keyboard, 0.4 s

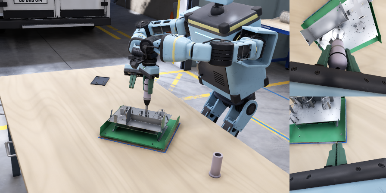R -32 657 1691, -10 66 -74, -99 -2 12, 2. L 49 561 1412, 2 100 1, -46 0 89, 36. Base. Camera 1546, 2 39 92, 100 -6 0

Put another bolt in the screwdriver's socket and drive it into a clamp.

R> x2 L> x36
